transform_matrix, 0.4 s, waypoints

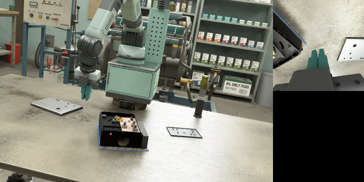R 424 -112 138, -22 -6 -97, -2 -100 7, 6. Camera 1536 284 501, -95 -16 -26, -20 97 14
matrix: 0.976 -0.019 -0.219 0.424 -0.033 -0.998 -0.061 -0.112 -0.217 0.067 -0.974 0.138; gripper: 0.006

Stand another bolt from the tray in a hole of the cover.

matrix: 0.865 -0.217 -0.453 0.390 -0.206 -0.976 0.075 -0.234 -0.458 0.029 -0.888 0.075; gripper: 0.000
